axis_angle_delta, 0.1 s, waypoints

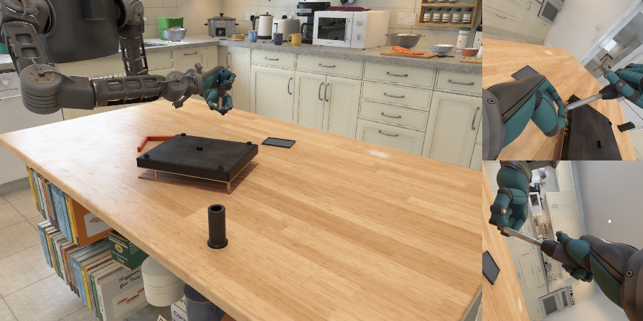R 610 70 242, 76 47 -45, -15 80 59, 0, tips 64 97 79, 21 36 79, 6 30 64, -11 33 67. L 512 121 145, 35 -85 -39, -87 -45 20, 0, tips 17 -41 106, 19 -52 108, 7 -45 63, -10 -43 56. Base. Camera 1170 -1088 521, -40 84 -38, 90 43 -1

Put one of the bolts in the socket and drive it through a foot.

right position: 0.0 0.0 0.1; rotation: -0.71 0.51 -0.49 0.3; thumb: 0.1 -0.1 0.1; index: 0.0 0.0 -0.5; middle: 0.0 0.3 -0.4; ring: 0.0 0.1 -0.4
left position: 0.0 0.0 0.1; rotation: 0.75 -0.29 -0.60 0.9; thumb: 0.2 -0.5 -0.4; index: 0.1 0.7 -0.4; middle: 0.0 0.1 0.1; ring: 0.0 0.0 0.0
base: 0.0 0.0 0.0
